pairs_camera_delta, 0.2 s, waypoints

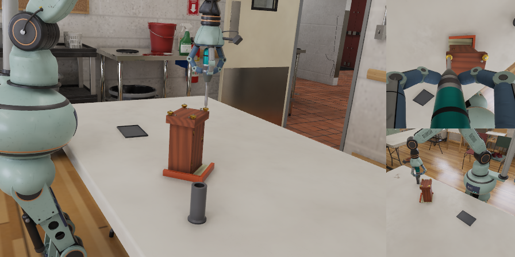R 43 -170 1165, -6 95 30, -79 14 -60, 28, tips 0 -24 131, 19 10 131, -19 9 131. Base. Camera 494, 6 -95 -29

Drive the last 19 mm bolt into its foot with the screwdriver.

position x=+0 y=+4 z=+1 rotation rx=+0.0 ry=+0.0 rz=+0.1 grip=-15 thumb thumb_x=+0 thumb_y=+9 thumb_z=-4 index index_x=-16 index_y=-10 index_z=-11 middle middle_x=+15 middle_y=-8 middle_z=-9 | base forward=-1 left=+0 turn_left=+0.0
